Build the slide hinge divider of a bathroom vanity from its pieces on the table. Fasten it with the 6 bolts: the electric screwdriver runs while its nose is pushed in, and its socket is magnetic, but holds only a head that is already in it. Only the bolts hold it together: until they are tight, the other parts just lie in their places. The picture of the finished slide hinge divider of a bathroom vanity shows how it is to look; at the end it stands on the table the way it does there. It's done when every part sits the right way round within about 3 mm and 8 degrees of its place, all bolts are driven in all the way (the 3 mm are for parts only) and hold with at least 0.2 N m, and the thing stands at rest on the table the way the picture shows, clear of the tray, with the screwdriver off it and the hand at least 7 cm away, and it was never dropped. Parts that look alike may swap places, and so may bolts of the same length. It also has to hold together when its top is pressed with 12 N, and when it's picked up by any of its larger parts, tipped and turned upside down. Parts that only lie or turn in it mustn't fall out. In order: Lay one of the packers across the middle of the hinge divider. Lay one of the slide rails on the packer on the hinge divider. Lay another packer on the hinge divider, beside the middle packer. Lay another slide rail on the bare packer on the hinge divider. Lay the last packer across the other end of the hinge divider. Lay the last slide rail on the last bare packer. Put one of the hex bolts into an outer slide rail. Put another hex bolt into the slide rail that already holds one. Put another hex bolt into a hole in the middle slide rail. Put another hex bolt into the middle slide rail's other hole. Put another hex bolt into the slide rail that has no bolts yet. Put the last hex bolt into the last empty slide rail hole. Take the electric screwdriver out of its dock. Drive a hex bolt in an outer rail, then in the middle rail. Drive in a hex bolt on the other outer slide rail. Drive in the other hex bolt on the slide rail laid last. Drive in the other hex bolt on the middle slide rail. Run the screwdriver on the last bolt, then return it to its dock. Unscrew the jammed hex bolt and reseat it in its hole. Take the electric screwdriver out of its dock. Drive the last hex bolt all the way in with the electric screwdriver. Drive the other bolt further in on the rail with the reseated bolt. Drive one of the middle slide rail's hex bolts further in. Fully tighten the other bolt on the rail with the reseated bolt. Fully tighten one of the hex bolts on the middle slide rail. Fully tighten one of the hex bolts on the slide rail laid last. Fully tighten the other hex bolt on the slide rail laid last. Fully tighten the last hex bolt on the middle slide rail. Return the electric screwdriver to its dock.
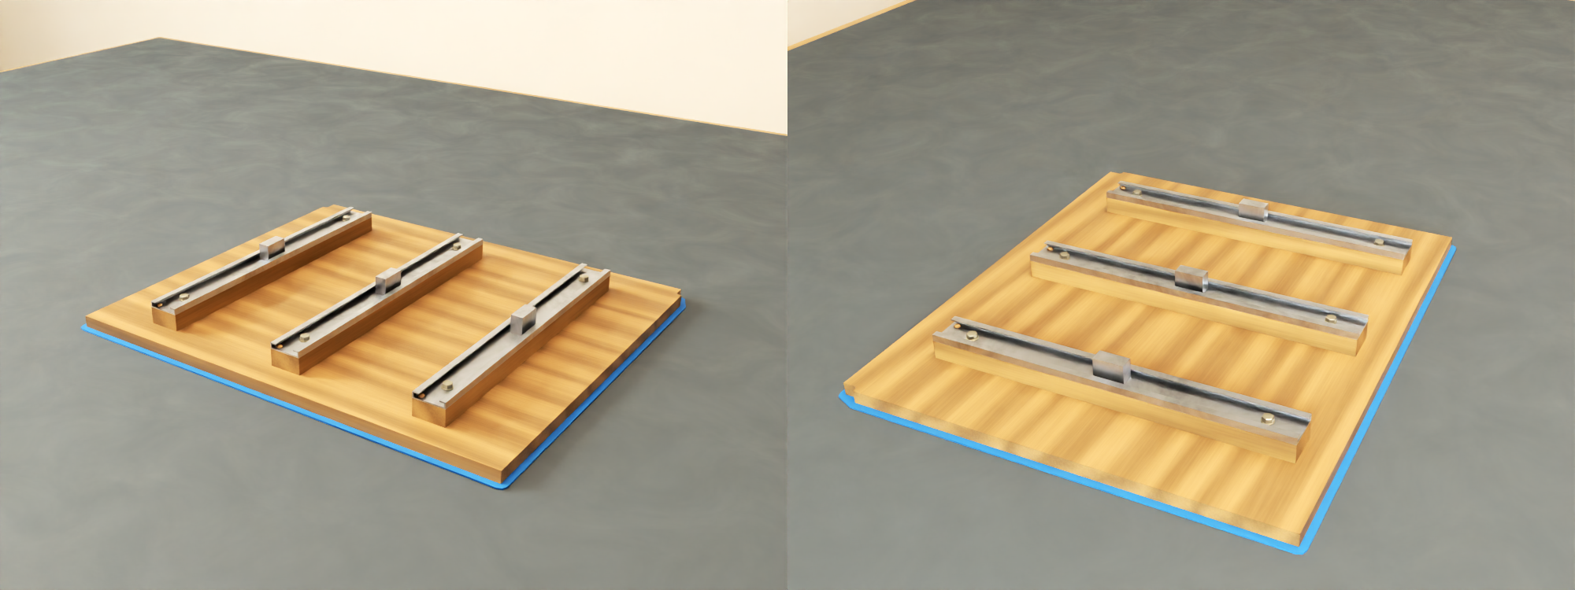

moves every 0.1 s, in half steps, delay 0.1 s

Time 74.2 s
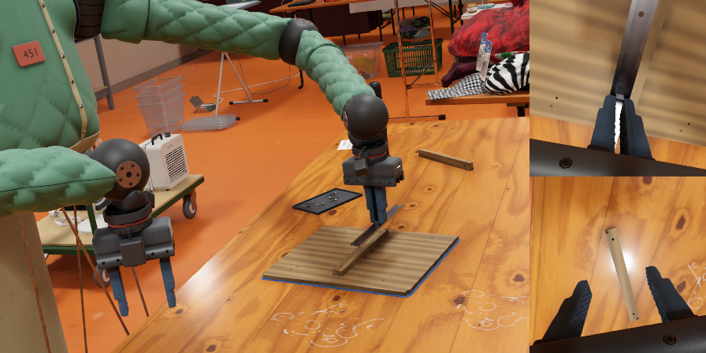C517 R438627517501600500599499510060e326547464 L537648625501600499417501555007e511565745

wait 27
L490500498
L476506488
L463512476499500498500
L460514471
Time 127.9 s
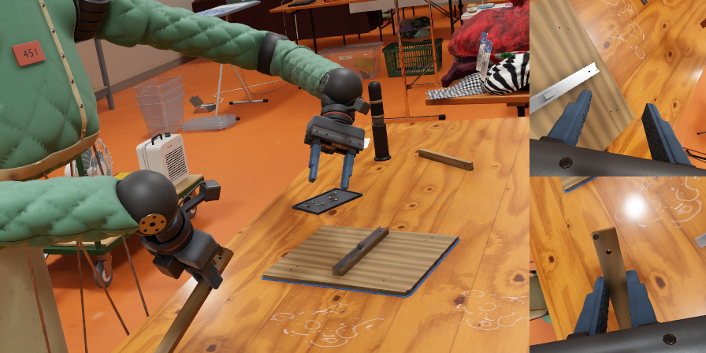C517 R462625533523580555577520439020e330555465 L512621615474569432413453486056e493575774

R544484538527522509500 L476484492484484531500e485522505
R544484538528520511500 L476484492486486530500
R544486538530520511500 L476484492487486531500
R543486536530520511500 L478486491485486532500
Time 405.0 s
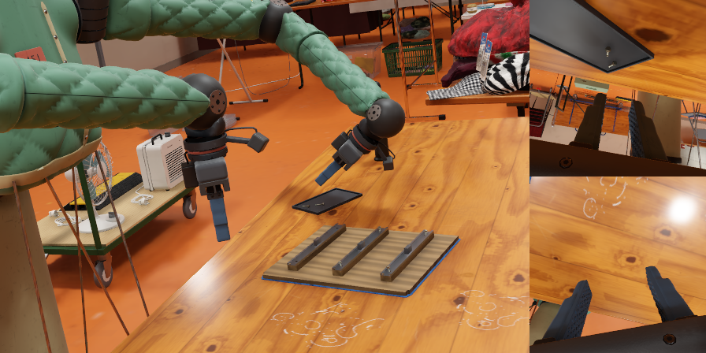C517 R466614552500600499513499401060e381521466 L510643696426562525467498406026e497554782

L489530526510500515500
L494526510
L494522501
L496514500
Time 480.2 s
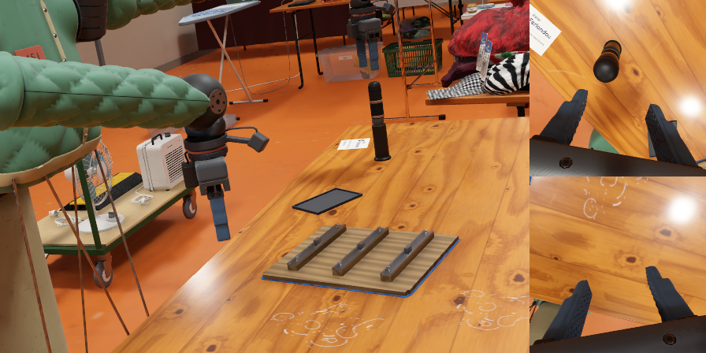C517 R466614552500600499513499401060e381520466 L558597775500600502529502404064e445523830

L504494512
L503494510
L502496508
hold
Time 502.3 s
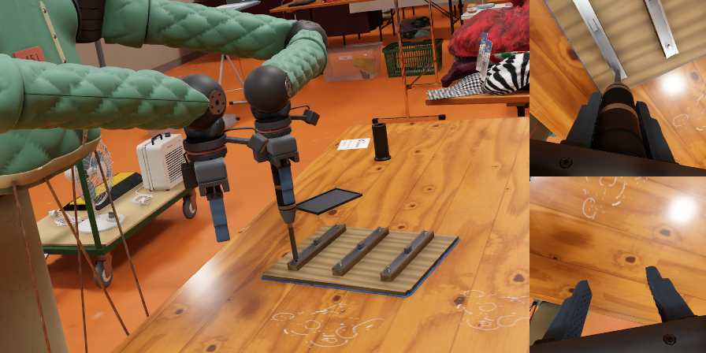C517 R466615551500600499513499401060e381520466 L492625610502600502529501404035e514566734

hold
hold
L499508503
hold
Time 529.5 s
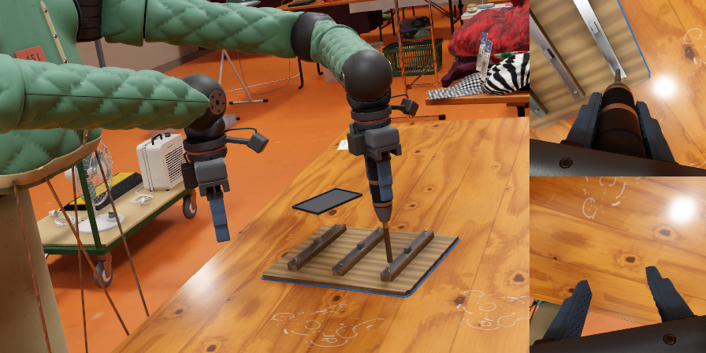C517 R466615551500600499513499401060e381520466 L535621583502600502529502404035e519559709

L496504502
L496504502
L498502501
L499502503
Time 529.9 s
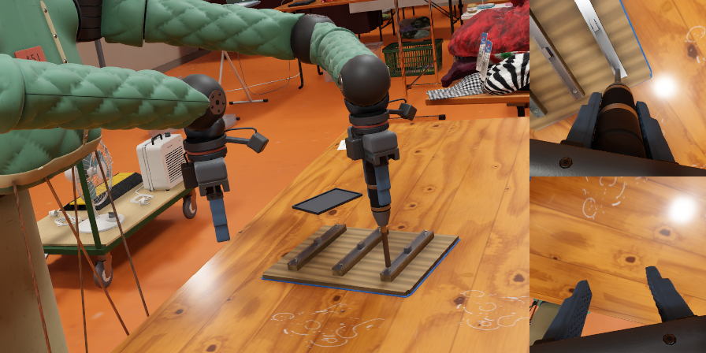C517 R466615551500600499513499401060e381520466 L534622583502600502529502404035e519560709

L500502504
L498504505
hold
L499504503
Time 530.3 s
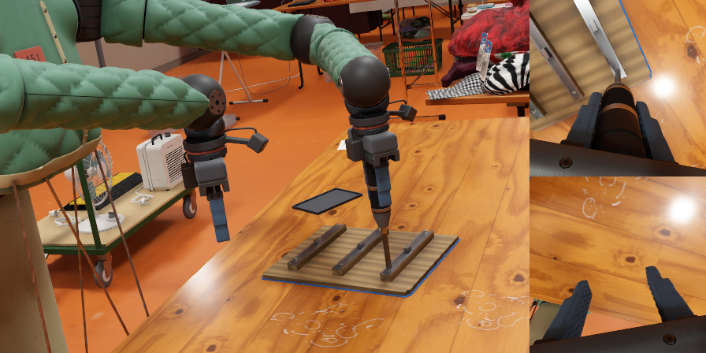C517 R466614551500600499513499401060e381520466 L534623583502600502529501404035e519561709

L501504502
L499506503
L499506503
hold
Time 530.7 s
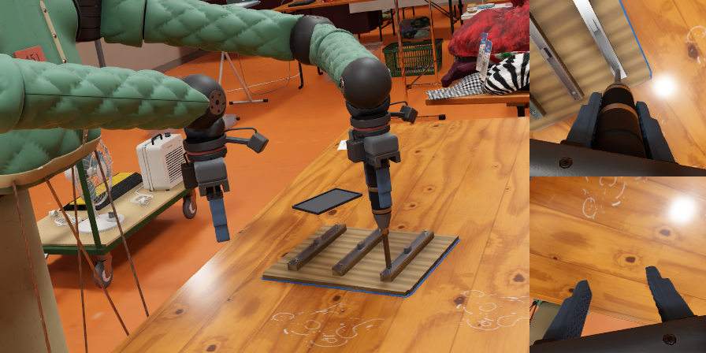C517 R466615551500600499513499401060e381520466 L534624582502600502529501404035e518561709

L499506503
L497506504
hold
hold
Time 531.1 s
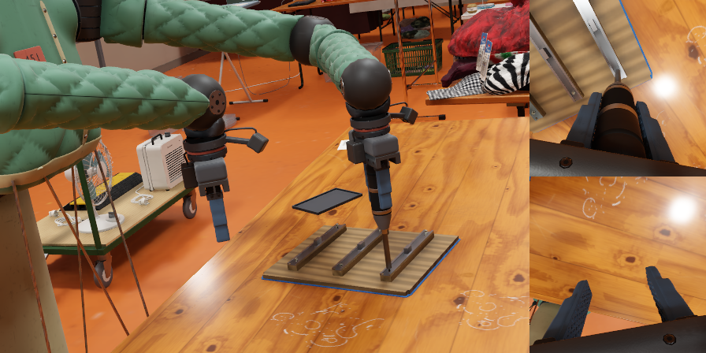C517 R466615551500600499513499401060e381520466 L534624582502600502529501404035e518561709

L499506503
hold
hold
hold
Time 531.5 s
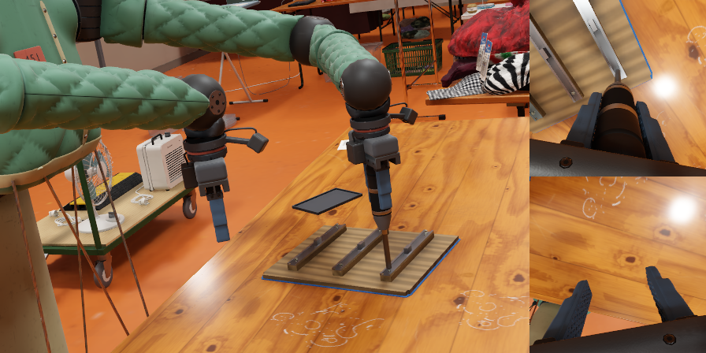C517 R466615551500600499513499401060e381520466 L534624582502600502529502404035e518561709

hold
hold
L500506504
hold
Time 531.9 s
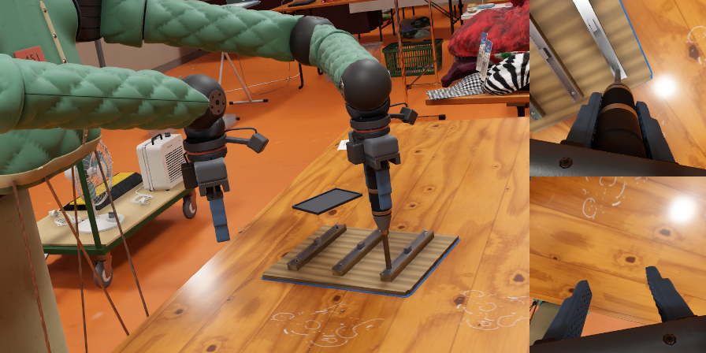C517 R466615551500600499513499401060e381520466 L534624582502600502529502404035e518561709

L499506503
hold
L499506503
hold
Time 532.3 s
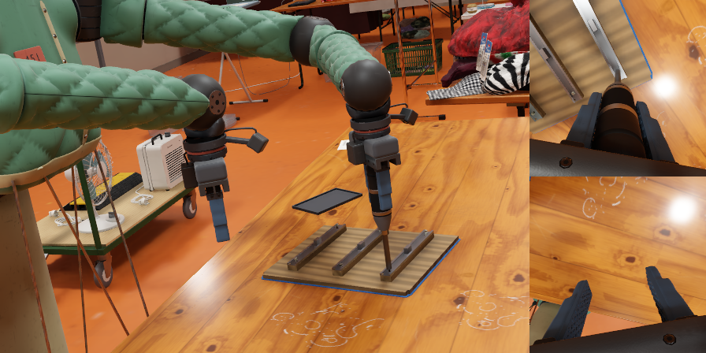C517 R466614551500600499513499401060e381520466 L534624582502600502529502404035e518561708

L497506504
hold
L499506503
hold
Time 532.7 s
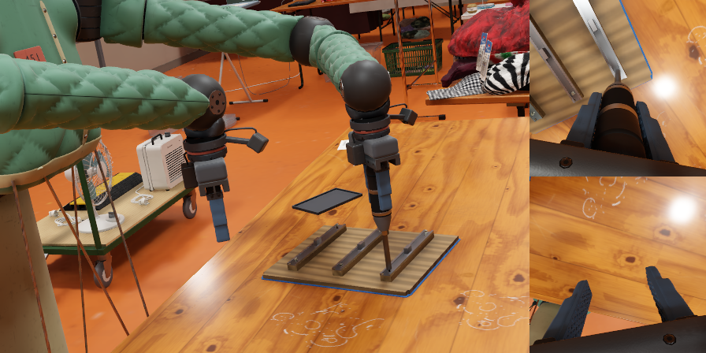C517 R466614551500600499513499401060e381520466 L534625582502600502529502404035e518561708

L499506503
L497506504
hold
hold
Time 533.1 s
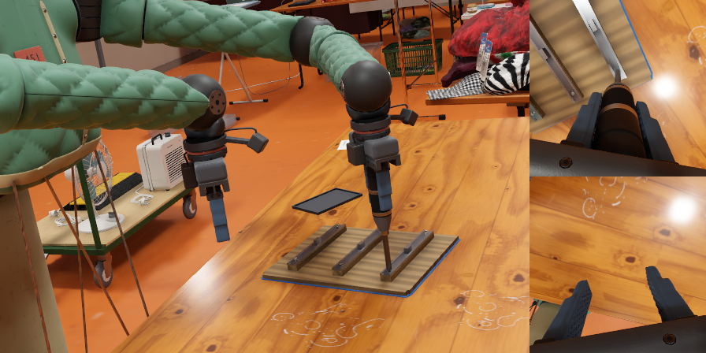C517 R466615551500600499513499401060e381520466 L534625582502600502529502404035e518561708

L499506503
hold
L499508503
hold
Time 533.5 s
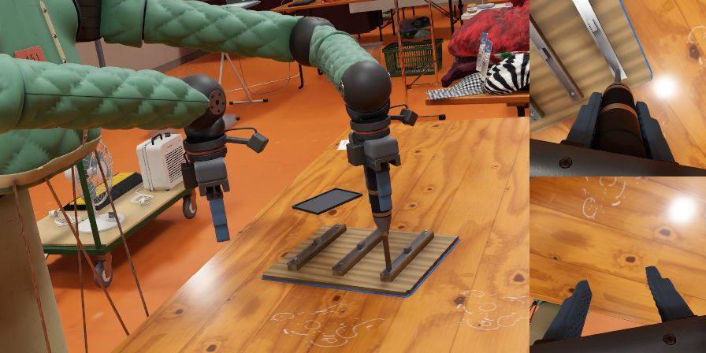C517 R466614551500600499513499401060e381520466 L534625582502600503529502404035e518562708

L497508504
hold
hold
hold
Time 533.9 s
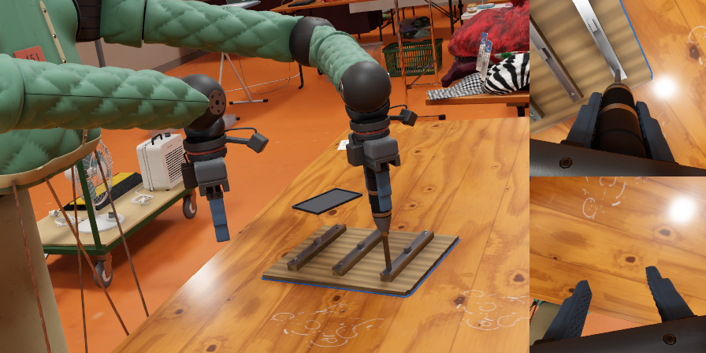C517 R466614551500600499513499401060e381520466 L534625582502600502529502404035e518562708

hold
hold
hold
L497498504
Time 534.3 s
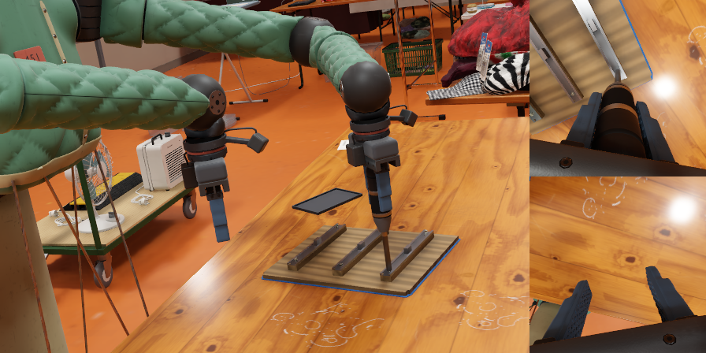C517 R466615551500600499513499401060e381520466 L534625582502600502529502404035e518562708

L497486504
L503470510e504486498
L512452523
L527448545
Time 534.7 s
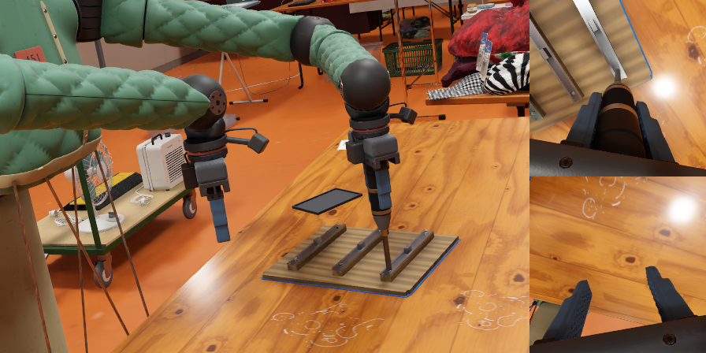C517 R466615551500600499513499401060e381520466 L534623583502600502529501404035e519561709

L541472567
L553490581e499492555
L555496586
L554496580
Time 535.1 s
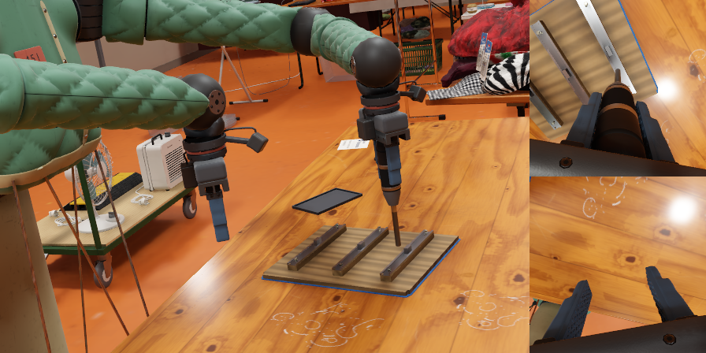C517 R466614552500600499513499401060e381520466 L544617597502600502529501404035e519556725

L549498574e493496544
L544496569
L538492561
L529494548
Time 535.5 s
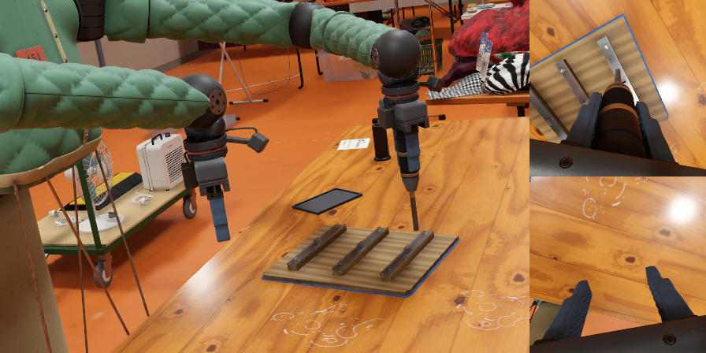C517 R466614551500600499513499401060e381520466 L554617611502600502529502404035e518555733

L522496534
L514498524
L509498513
L505502509
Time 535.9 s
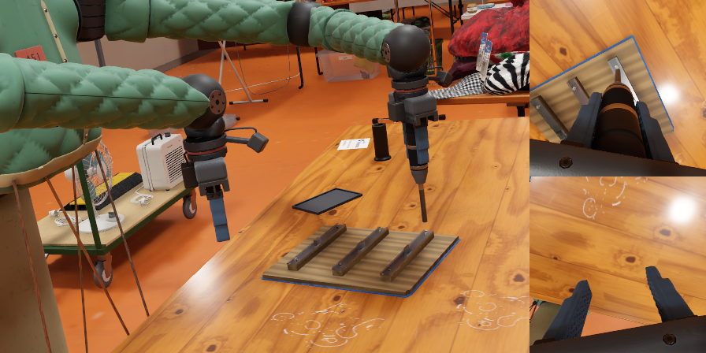C517 R466614552500600499513499401060e381520466 L559617619502600502529502404035e516554739

L500504504e503502487
L497504504
hold
hold
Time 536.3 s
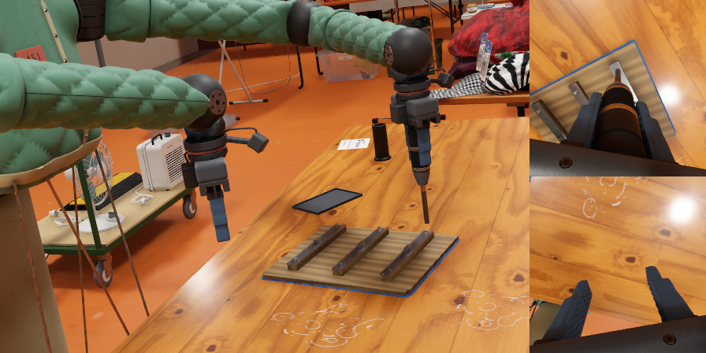C517 R466614552500600499513499401060e381520466 L560619620502600502529502404035e516554740

hold
hold
hold
hold
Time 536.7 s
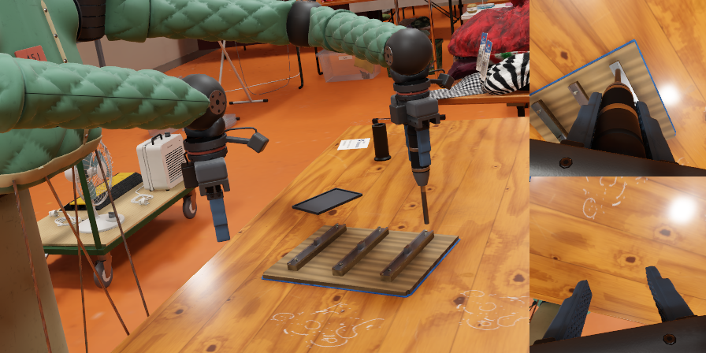C517 R466614552500600499513499401060e381520466 L560619620502600502529502404035e516554740

hold
hold
hold
hold
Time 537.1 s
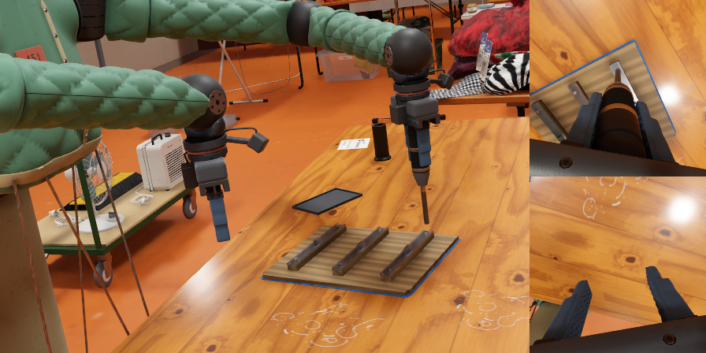C517 R466614552500600499513499401060e381520466 L560619620502600502529502404035e516554740

hold
hold
hold
hold
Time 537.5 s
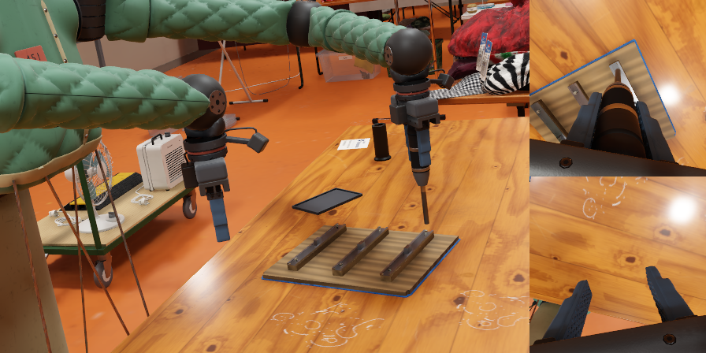C517 R466614552500600499513499401060e381520466 L560619620502600502529502404035e516554740

hold
hold
hold
hold
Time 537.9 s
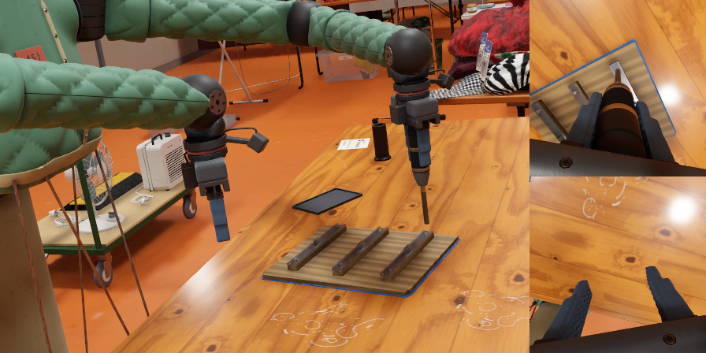C517 R466614552500600499513499401060e381520466 L560619620502600502529502404035e516554740

hold
hold
hold
hold
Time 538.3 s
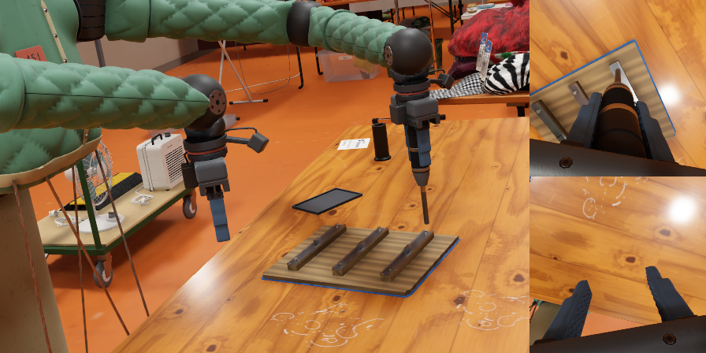C517 R466614552500600499513499401060e381520466 L560619620502600502529502404035e516554740

hold
hold
hold
hold
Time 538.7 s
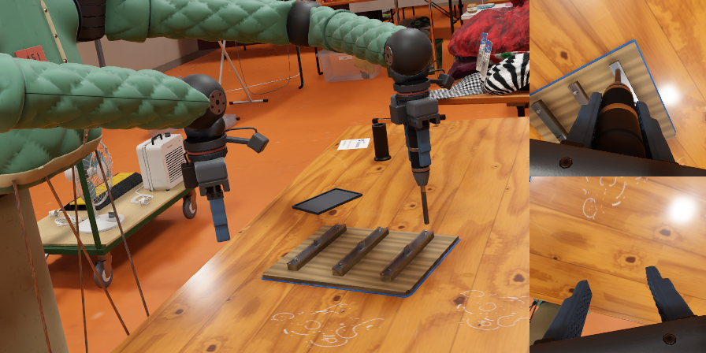C517 R466614552500600499513499401060e381520466 L560619620502600502529502404035e516554740

hold
hold
hold
hold
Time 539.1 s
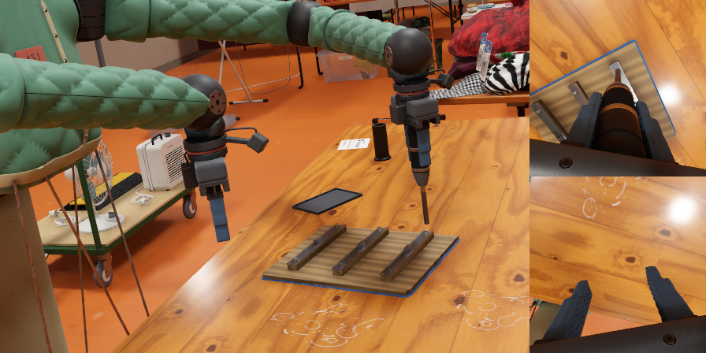C517 R466614552500600499513499401060e381520466 L560619620502600502529502404035e516554740

hold
hold
hold
hold
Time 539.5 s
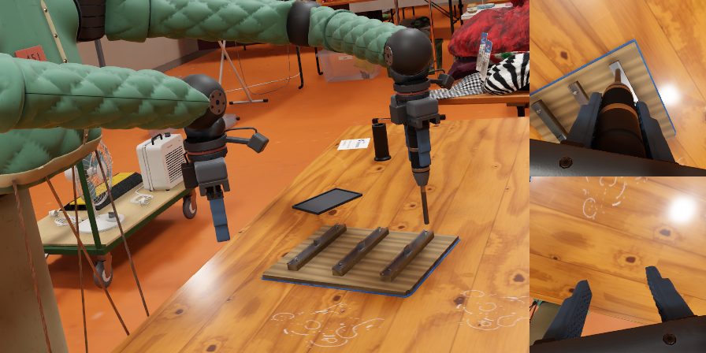C517 R466614552500600499513499401060e381520466 L560619620502600502529502404035e516554740

hold
hold
hold
hold
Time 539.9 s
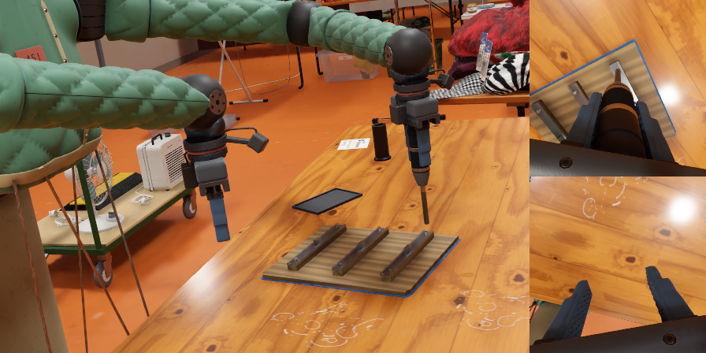C517 R466614552500600499513499401060e381520466 L560619620502600502529502404035e516554740

hold
hold
hold
hold
